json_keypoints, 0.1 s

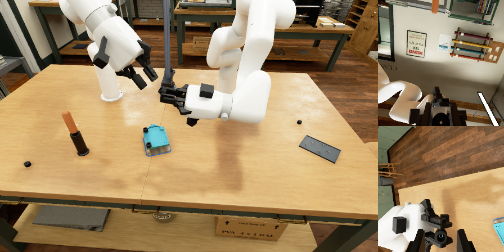R 586 38 1167, 23 59 -77, -13 -76 -63, 38. L 572 102 1101, 0 -99 17, 98 -3 -17, 20. Camera 1093 190 1427, -76 -4 -64, -7 100 1
{"right": {"points": [558.5, -33.2, 1259.4, 590.3, 60.4, 1185.4, 582.6, 16.0, 1148.7]}, "left": {"points": [572.0, 220.7, 1080.0, 592.0, 101.9, 1097.1, 552.4, 103.0, 1104.0]}}

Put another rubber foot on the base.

{"right": {"points": [558.4, -33.1, 1259.5, 590.2, 60.5, 1185.5, 582.4, 16.1, 1148.9]}, "left": {"points": [572.1, 218.8, 1081.8, 582.2, 100.3, 1100.4, 562.5, 100.8, 1103.8]}}
